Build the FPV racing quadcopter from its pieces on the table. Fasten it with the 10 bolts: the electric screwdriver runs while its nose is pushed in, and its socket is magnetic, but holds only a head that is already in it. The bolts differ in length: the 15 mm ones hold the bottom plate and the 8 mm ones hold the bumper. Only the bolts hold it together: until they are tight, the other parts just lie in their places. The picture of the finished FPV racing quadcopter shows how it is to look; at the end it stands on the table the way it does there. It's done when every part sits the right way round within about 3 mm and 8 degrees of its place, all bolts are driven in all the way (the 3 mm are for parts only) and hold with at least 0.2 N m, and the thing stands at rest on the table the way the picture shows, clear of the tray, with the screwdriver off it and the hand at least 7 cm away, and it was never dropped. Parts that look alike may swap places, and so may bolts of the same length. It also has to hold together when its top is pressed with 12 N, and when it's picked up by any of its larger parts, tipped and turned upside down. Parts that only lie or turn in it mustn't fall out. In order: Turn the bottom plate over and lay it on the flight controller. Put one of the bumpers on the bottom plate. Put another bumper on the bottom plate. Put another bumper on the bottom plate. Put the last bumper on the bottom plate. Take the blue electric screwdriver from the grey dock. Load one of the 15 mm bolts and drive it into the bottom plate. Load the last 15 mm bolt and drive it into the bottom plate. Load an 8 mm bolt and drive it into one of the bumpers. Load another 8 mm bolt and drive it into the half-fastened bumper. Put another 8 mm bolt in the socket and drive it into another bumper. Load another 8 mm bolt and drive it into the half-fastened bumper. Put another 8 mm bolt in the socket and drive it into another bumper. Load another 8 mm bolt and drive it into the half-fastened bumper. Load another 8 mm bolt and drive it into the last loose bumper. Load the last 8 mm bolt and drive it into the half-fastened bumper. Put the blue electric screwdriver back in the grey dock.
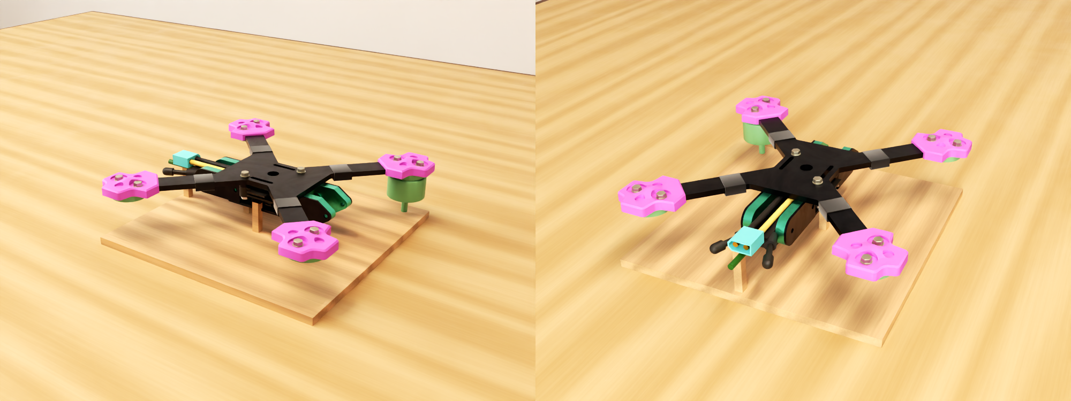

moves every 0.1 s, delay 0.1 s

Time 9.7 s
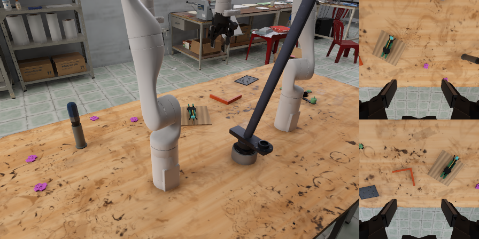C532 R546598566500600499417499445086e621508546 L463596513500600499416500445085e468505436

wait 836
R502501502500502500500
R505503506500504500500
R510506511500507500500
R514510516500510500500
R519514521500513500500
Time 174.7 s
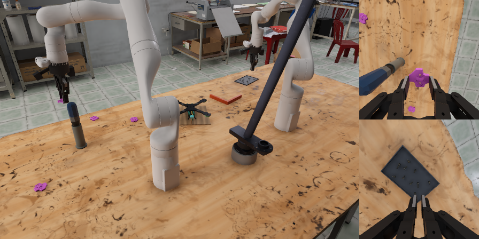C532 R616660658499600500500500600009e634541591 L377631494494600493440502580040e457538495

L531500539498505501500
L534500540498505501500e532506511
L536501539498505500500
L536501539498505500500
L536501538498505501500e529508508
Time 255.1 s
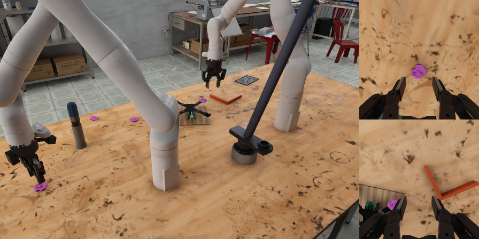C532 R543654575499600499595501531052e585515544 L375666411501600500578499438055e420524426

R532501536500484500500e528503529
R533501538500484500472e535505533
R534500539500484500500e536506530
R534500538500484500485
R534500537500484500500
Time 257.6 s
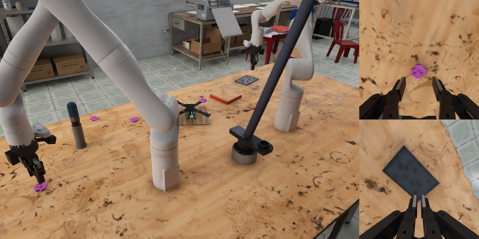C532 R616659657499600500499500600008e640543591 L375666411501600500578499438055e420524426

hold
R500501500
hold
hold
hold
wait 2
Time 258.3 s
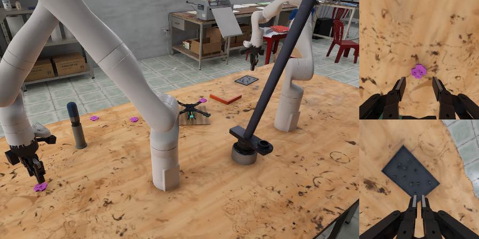C532 R616660657499600500500500600008e640543592 L375666411501600500578499438055e420524426

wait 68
L500501500
L499504500
L499507500
L499510499
L498513498
L499516497500501500500
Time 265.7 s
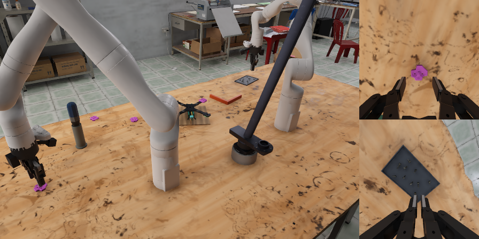C532 R616660657499600500500500600008e640543592 L374669411501600500578499438055e418525426

L499515498
L499512499
L499509499
L500505499
L500502500
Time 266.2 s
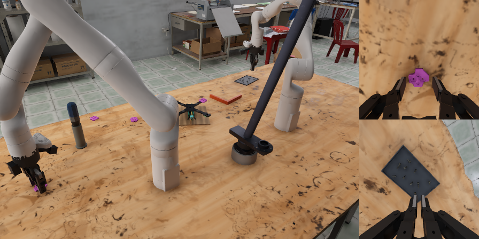C532 R616660657499600500500500600008e640543592 L374676410501600500578499437055e413529424

hold
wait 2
L500500501500500500460
L500500500500500500460
L500500500500500500460
hold
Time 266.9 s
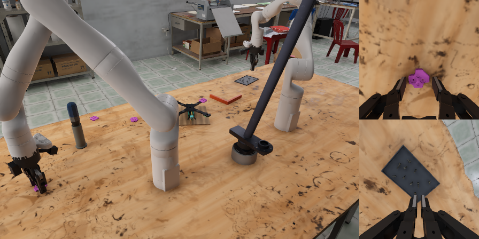C532 R616660657499600500500500600008e640543592 L374676410501600500578499437046e413529424

L501501500500500500490
L500501500500500500490
L500501500500500500490
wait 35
L500499500
L500496500
L501491500
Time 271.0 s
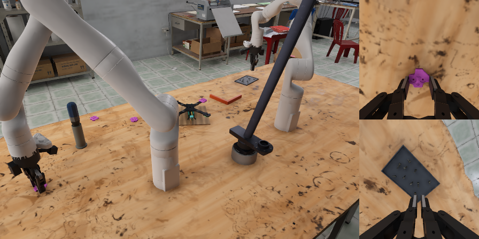C532 R616660657499600500500500600008e640543592 L374676410501600500578499437040e413529424

L502486501501499500500e510492504
L508481501
L514477502500498499500
L520474504500497499500
L525474505501496498500
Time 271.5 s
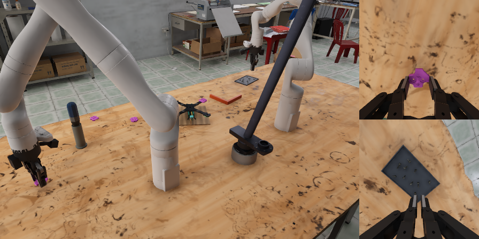C532 R616660657499600500500500600008e640543592 L377668410500600501579500439041e420524425

L532476508501495498500
L539479513501494498500
L541483517501494498500
L539487520502494498500
L537491527501494498500
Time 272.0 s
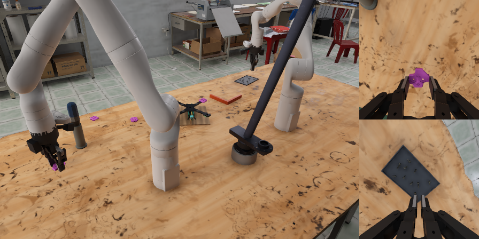C532 R616660657499600500500500600008e640543592 L395656416503600503585499447041e438513427

L537494532501493498500
L536497537501493497500
L535499539502493497500
L533500540502494498500
L531500539502494498500e519496511
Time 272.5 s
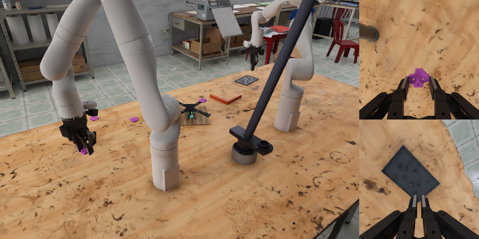C532 R616660657499600500500500600008e640543592 L414653434506600505591497458041e453507431

L531500539501494498500
L534500539501494498500
L535501537502494498500
L534501535502494498500
L535500536502494497500
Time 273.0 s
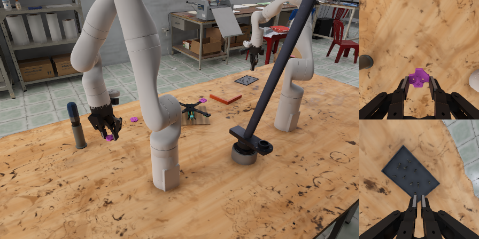C532 R616660657499600500500500600008e640543592 L431653454509599508595494469041e462506436

L537499539502494498500
L537499538502494498500
L536498536502494498500
L536498535502494497500
L538498537502494497500
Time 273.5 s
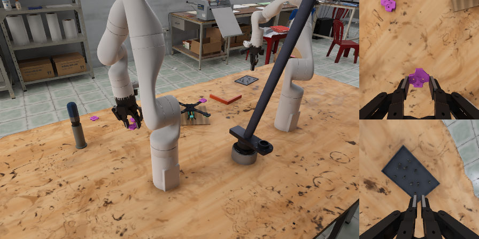C532 R616660657499600500500500600008e640543592 L450653474511599511598491480041e470505440

L539498537501494497500
L540499536501493497500
L539499534502493497500
L537500532502494498500
L535501533501495498500
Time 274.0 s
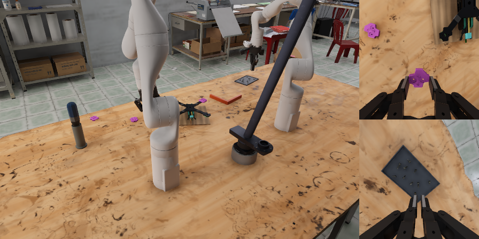C532 R616660657499600500500500600008e640543592 L471653493514598514599487492041e476506446

L534502534501494497500e515506521
L531503530501495497500
L525506524501496498500
L518508519501497499500
L513509515501498499500
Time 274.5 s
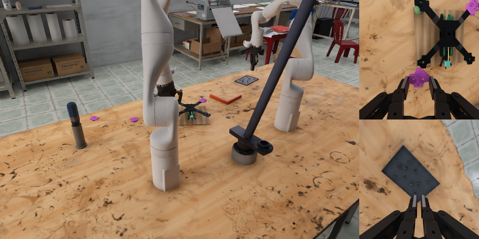C532 R616660657499600500500500600008e640543592 L487654509516597516599483501041e483509457

L508509510501498499500
L503508505
L501506501
L500504499
L499503500
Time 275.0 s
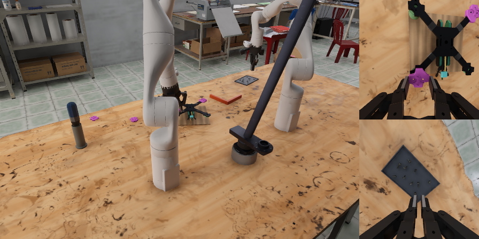C532 R616660657499600500500500600008e640543592 L491659514517597518598482504041e483512463

hold
L500501500
hold
hold
hold
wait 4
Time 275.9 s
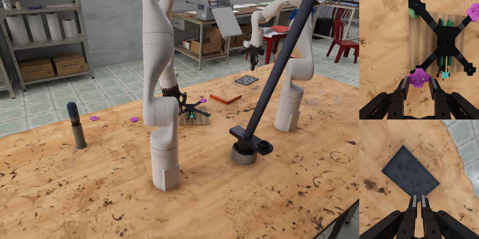C532 R616660657499600500500500600008e640543592 L491660514517597518598482504041e482512464

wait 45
L500502500
L500504500
L499506499500501500500
L498505500
L498506500
L499506500
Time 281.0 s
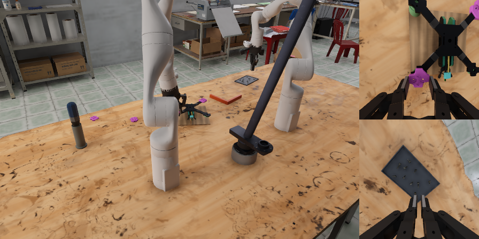C532 R616660657499600500500500600008e640543592 L491662514517597518598483503041e481513466

L500505500
L501503502501500500500
hold
L502500501
L502500502
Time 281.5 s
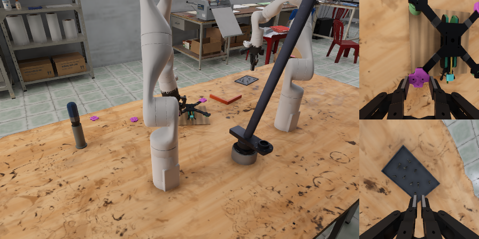C532 R616660657499600500500500600008e640543592 L491664514517597519598482503041e479514468

L502500502
L501500501
hold
L502500501
hold
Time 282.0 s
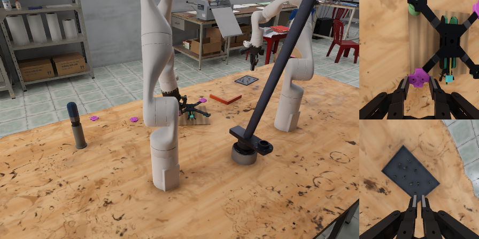C532 R616660657499600500500500600008e640543592 L491664515517597519598483503041e480514468

L501500501499500500500
L500500502498500502500
L501501502497500503500
L501502502495500505500
L501502502494500506500
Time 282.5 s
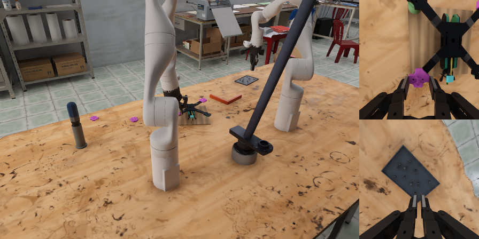C532 R616660657499600500500500600008e640543592 L492664515514598515599485503041e484515469

L501502502495500506500
L500502502495500505500
L500502501496500504500
L500501501496500504500
L500501501497500504500
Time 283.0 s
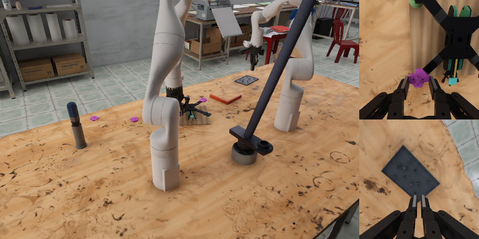C532 R616660657499600500500500600008e640543592 L492665516505600505600495504041e497517472

L500502501497500504500
L499501500
L499501500499500501500
L498501499
hold
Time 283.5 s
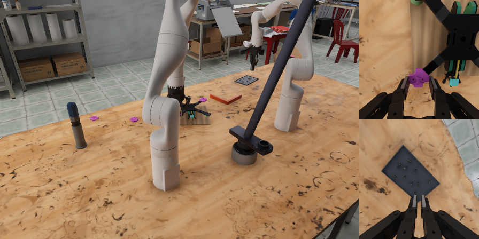C532 R616660657499600500500500600008e640543592 L492665516501600501600499504041e503519474

hold
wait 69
L499501499500500501509
hold
L499501499500500500514
L499501500499500500511
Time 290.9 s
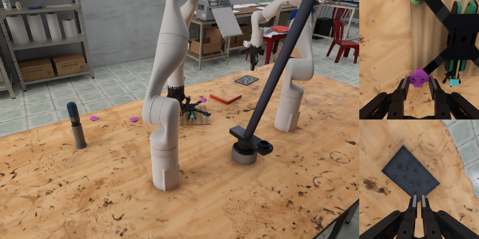C532 R616660657499600500500500600008e640543592 L492665516500600501600500504041e503519473

hold
L500498500
L500496499
L499491500
L497488501500502500500
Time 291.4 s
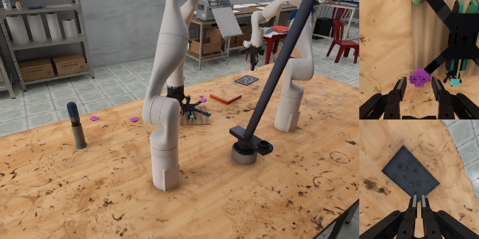C532 R616660657499600500500500600008e640543592 L492665516500600500600500504052e503519473

L491485503500504500500
L485485503500506500500
L477485505500510500500
L470486504500513500500
L463489505500515500500
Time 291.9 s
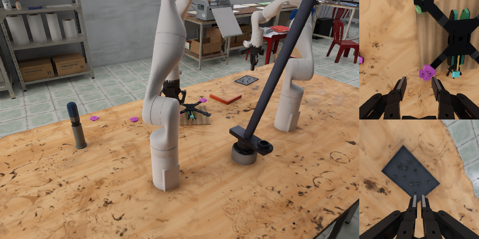C532 R616660657499600500500500600008e640543592 L486657517500600500600500494052e498516469

L459492505500517500500
L455497505499519500500
L453499505500519500500e460502506
L453501505500519500500
L454500507500519500500
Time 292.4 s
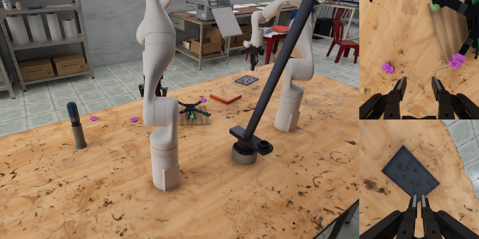C532 R616660657499600500500500600008e640543592 L463654519500600500593500463052e482515470

L454500507500519500500e462506503
L452500507500520500500e452507499
L451499506500520500504e453509498
L452498507500519500500
L453499506500518500500
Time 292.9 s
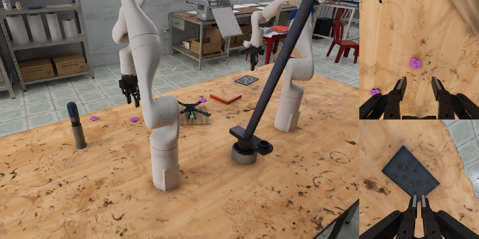C532 R616660657499600500500500600008e640543592 L438653523500600500573500432052e460518471

L454500506500519500500
L453501505500519500500
L452503506500520500500
L452505506500520500500
L455508506500519500500
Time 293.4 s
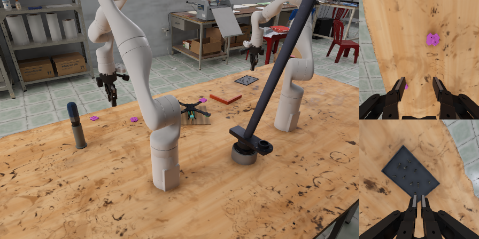C532 R616660657499600500500500600008e640543592 L413653525500600500544500410056e443525471

L459512505500517500503
L464516504500516500500
L470517503500513501500
L478516503500509501500
L487514503501506500495
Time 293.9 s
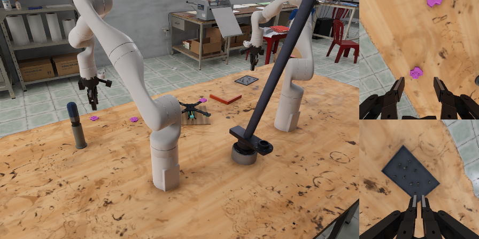C532 R616660657499600500500500600008e640543592 L392660527501600499514499401059e427537473

L493512501500503500500
L497509501
L500505501
L500503500
hold
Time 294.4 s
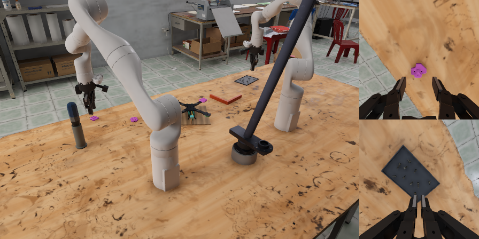C532 R616660657499600500500500600008e640543592 L388666528501600499509499400054e423541474

L500501500
hold
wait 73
L500502500
L500504500
L499508500
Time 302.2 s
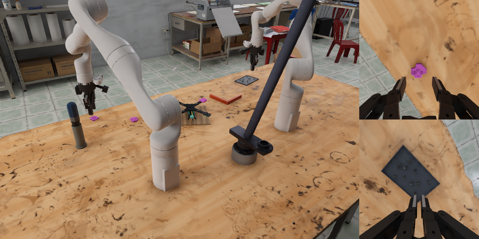C532 R616660657499600500500500600008e640543592 L388666528500600499509499400054e423541474

L498512501
L498514501
L499514500
L499512500
L500511500
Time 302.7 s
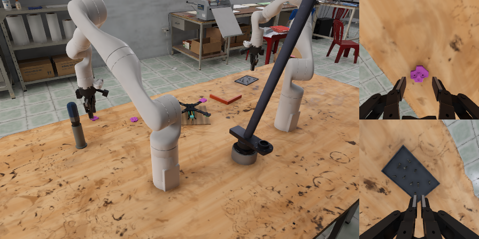C532 R616660657499600500500500600008e640543592 L387672529500600499509499400054e421545476

L500507500
L500504500
L500503499
hold
hold
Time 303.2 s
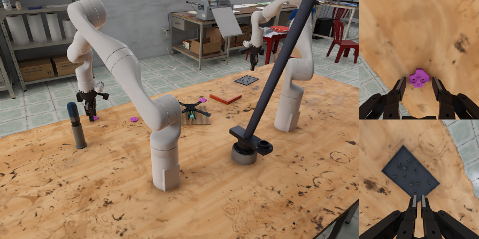C532 R616660657499600500500500600008e640543592 L387676528500600499509499400054e420547477

L500500500501500500460
L500500500501500500460
L499499500500500500460
L500501500500500500490
L500501501500500500490
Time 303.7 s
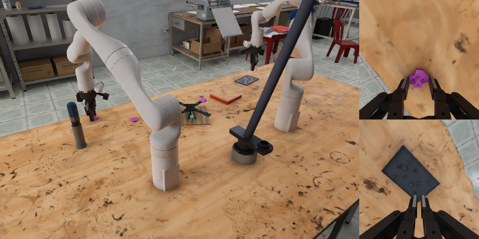C532 R616660657499600500500500600008e640543592 L387676528501600500509500400041e420546477

L500500500500500500490
hold
hold
hold
hold
hold
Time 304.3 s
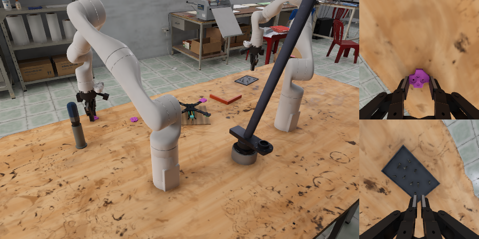C532 R616660657499600500500500600008e640543592 L387676528500600500509500400041e420546477

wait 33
L500499500
L500497500
L500493501
L502488501
L505483502499500500500
L510478503499500499500
L516475504498500498500
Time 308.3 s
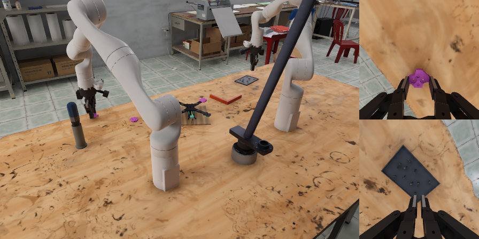C532 R616660657499600500500500600008e640543592 L388671529500600500509500400041e422544476

L521472506498501498500
L528473509498501497500
L535476509497500497500
L541481510496500496500
L546486512496501496500
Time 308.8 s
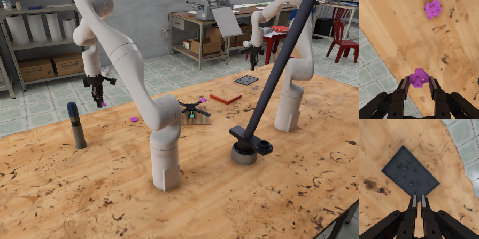C532 R616660657499600500500500600008e640543592 L400657532504600496508496400041e429537475

L546491511496501496500
L546495511497501496500e520497513
L545497512497500497500
L546500513497500497500
L548501514497501496500
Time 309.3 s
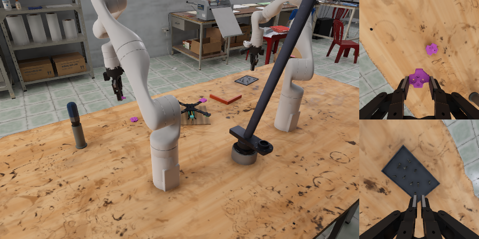C532 R616660657499600500500500600008e640543592 L425653539511599490507490401041e439535482

L549501513496501496500
L549500513497500496500
L547500512497500496500
L545500511497501496500
L547500513497501496500
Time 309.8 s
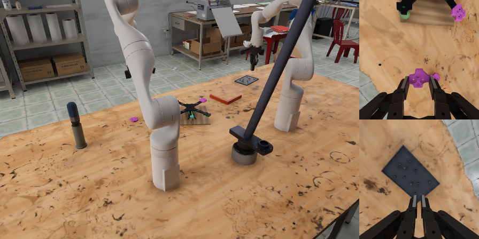C532 R616660657499600500500500600008e640543592 L450653546517597485505483402041e448538490

L550501515497500496500
L550502514497500497500
L545503512497501497500
L538504510498501497500
L530506506498500497500
